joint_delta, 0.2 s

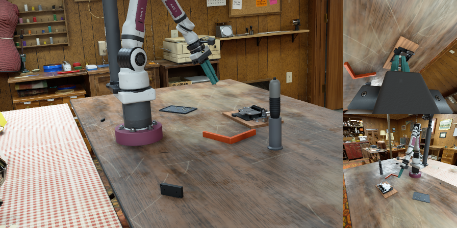R joints -28 11 131 -50 29 -57, 351 104 157, 41 -11 -90, 84 43 33, 6. Camera -315 -1402 450, 29 92 -25, 95 -32 -7

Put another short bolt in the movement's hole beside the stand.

R573515467652499359497
